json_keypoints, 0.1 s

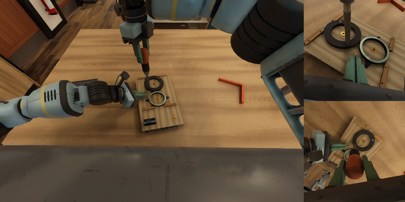R 551 37 226, -6 -10 -99, 86 -51 0, 37. L 495 49 48, 40 -68 -62, -86 -51 0, 2. Base. Camera 197 1 487, 51 1 -86, 1 -100 0
{"right": {"points": [557.9, 49.0, 345.5, 526.8, 51.5, 226.2, 575.6, 22.7, 226.4]}, "left": {"points": [447.2, 130.6, 122.3, 485.9, 43.7, 48.4, 504.8, 54.8, 48.5]}, "base": [0.0, 0.0, 0.000]}

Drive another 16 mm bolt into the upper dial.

{"right": {"points": [558.2, 48.3, 344.7, 543.5, 43.0, 225.3, 560.7, 32.9, 225.3]}, "left": {"points": [447.8, 130.1, 119.5, 487.2, 44.0, 45.1, 504.4, 54.1, 45.2]}, "base": [0.0, -0.1, 0.000]}
